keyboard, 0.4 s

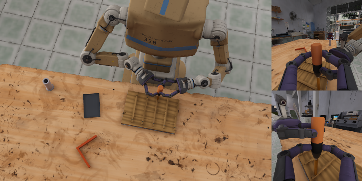R 170 1596 616, 67 5 -74, -74 1 -67, 23, tips 0 -20 130, 0 19 131. L 169 1553 619, -98 0 -21, -21 0 98, 23, tips 0 20 144, 0 -19 145. Base. Camera 1742, 2 93 37, 100 -2 0

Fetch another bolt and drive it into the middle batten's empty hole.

R> f1 x14 L> d1 f1 s1 x15
